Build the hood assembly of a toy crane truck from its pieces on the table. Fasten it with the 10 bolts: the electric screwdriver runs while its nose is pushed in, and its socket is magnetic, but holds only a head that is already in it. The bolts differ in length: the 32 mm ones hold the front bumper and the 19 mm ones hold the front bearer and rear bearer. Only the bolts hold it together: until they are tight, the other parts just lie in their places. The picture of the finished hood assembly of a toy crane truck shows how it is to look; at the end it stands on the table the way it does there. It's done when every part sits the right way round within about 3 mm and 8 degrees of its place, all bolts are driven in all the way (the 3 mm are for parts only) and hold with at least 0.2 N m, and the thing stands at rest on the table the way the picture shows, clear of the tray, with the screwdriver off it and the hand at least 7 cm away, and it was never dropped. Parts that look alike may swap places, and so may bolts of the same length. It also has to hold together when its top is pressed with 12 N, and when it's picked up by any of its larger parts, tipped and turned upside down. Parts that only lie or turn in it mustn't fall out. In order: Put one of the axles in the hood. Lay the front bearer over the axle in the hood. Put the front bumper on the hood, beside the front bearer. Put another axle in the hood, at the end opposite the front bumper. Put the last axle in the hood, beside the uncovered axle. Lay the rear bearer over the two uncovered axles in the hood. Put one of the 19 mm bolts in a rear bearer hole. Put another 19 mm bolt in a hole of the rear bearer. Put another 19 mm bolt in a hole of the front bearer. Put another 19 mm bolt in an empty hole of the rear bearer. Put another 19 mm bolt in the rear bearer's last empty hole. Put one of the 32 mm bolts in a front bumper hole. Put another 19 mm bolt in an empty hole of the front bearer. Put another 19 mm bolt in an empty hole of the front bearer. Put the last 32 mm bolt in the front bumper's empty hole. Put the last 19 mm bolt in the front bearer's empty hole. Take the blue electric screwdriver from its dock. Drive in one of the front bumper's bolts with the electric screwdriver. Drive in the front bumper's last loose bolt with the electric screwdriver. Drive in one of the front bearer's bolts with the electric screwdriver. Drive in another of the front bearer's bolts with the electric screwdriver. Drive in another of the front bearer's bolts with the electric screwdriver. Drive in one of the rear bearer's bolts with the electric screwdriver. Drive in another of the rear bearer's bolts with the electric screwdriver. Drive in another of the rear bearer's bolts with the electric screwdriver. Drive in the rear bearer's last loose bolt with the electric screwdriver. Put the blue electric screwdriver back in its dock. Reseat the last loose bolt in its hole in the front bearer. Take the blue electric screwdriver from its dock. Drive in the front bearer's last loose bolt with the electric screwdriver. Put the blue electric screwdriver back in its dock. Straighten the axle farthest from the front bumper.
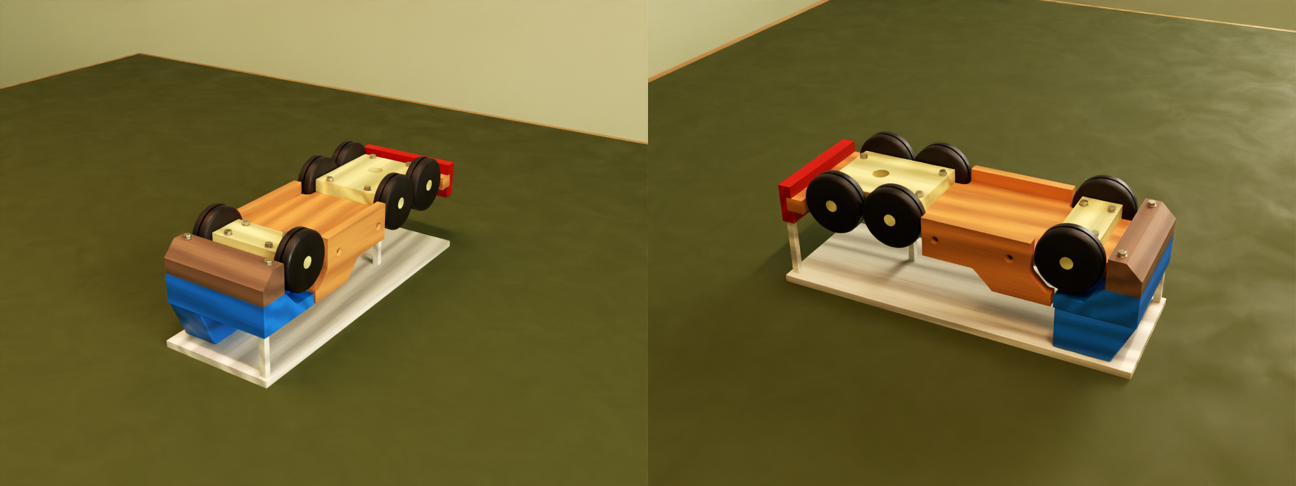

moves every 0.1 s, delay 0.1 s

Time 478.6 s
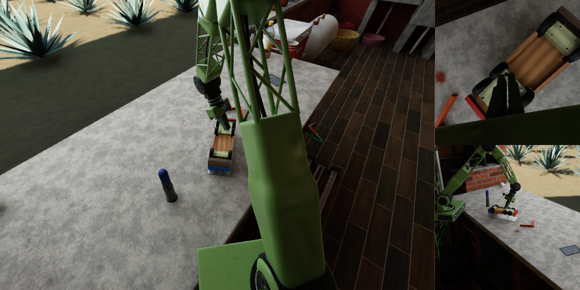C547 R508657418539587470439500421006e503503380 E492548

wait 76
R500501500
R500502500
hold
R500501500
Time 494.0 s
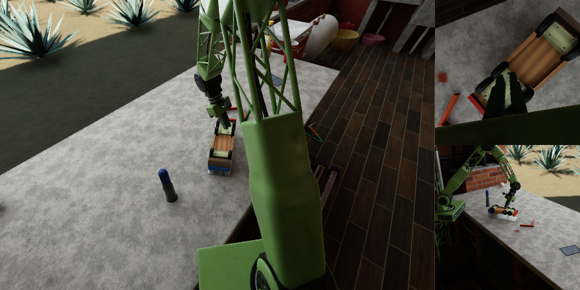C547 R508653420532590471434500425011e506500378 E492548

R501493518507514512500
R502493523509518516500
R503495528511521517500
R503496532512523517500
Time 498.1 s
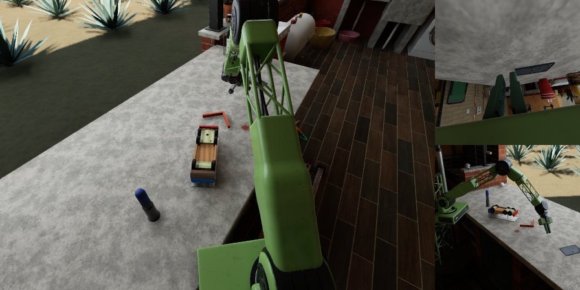C547 R545668528554570546431506572011e521542417 E492548

R501501500
hold
hold
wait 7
R500500503
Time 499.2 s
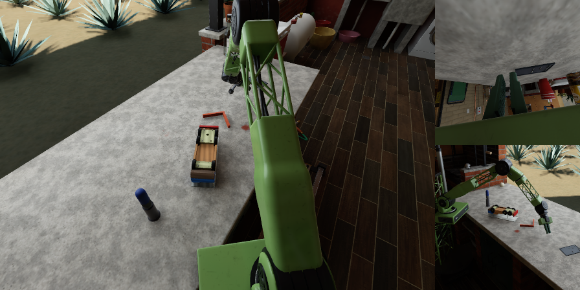C547 R545668528554570546431507572011e521542417 E492548

R500501507501500500500
R501502515502500500500
R501502525504500501500
R501502536506501501500
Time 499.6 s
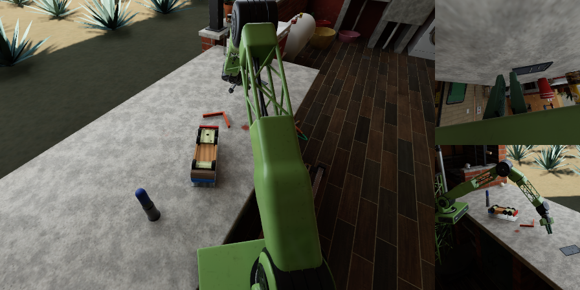C547 R545669535554569548431504572011e521546420 E492548

R500501545507501501500
R500501551509500501500
R500499553510500500500
R499501553510500500500
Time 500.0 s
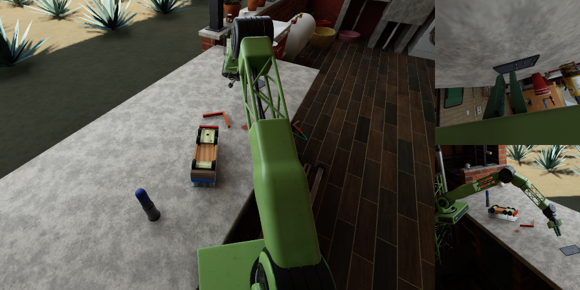C547 R545669556554564555432494573011e522561428 E492548

R499505551510500501500
R501509543509500501500
R500515533507500500500
R499515520
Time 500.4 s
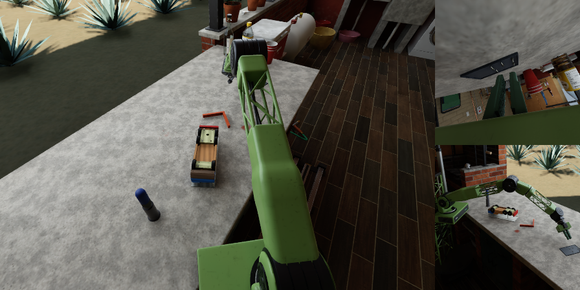C547 R545673574554558561433485573011e522580435 E492548

R499513509
R500506503
R500503501
hold
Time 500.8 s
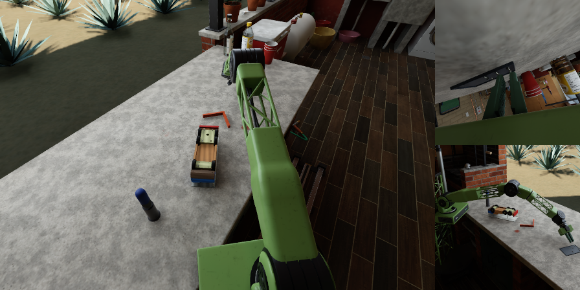C547 R545677577554557562433484572011e522585436 E492548

hold
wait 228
R500500501
R502501503
R506502506
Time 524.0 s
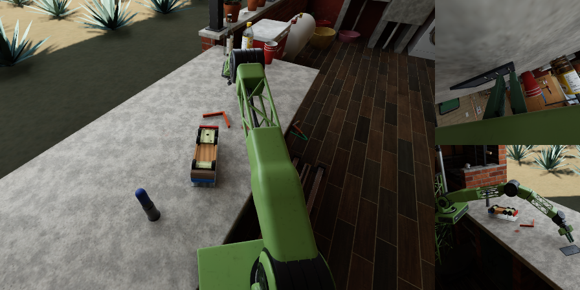C547 R545677577554557562433484572011e522586436 E492548

R510504510500499500500
R510505512
R509504511
R506503508
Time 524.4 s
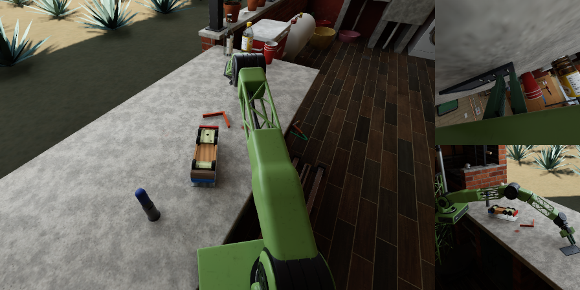C547 R550679582553557563432484572011e525592438 E492548

R503506504
R500507502
R500504500
R500502500
